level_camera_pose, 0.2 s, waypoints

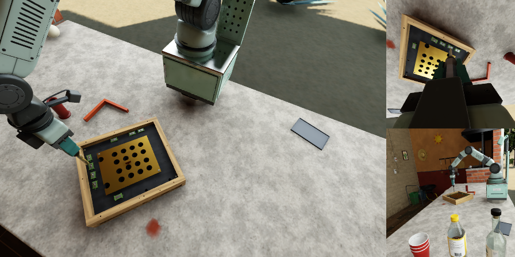R -314 449 216, 0 100 0, -88 0 47, 29. Camera 644, 5 84 54, 100 -6 0
R422612304500600500412500547029

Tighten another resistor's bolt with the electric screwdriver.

R424607300500600500412500547000
